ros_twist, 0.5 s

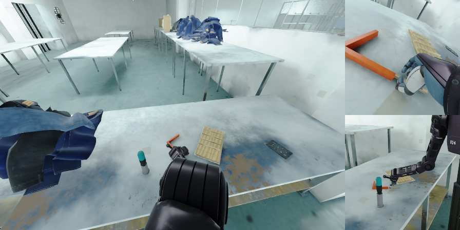R 185 -581 8, 17 -14 -97, -54 -84 3, 5, tips 14 27 91, 15 53 92, 5 36 62, -9 34 55, -18 33 50. Base. Head -70 39. Camera 78 -84 789, 26 -73 -63, -94 -33 0

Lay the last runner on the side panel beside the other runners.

twist: {linear: {x: 0.002, y: 0.003, z: -0.019}, angular: {x: 0.00, y: 0.00, z: 0.00}}
gripper: {position: 0.006}
thumb: {thumb_x: 0.000, thumb_y: 0.000, thumb_z: 0.000}
index: {index_x: 0.000, index_y: 0.000, index_z: 0.000}
middle: {middle_x: 0.000, middle_y: 0.000, middle_z: 0.000}
ring: {ring_x: 0.000, ring_y: 0.000, ring_z: 0.000}
little: {little_x: 0.000, little_y: 0.000, little_z: 0.000}
cmd_vel: {linear: {x: 0.000, y: 0.000}, angular: {z: 0.000}}
head: {pan: 0.00, tilt: 0.00}
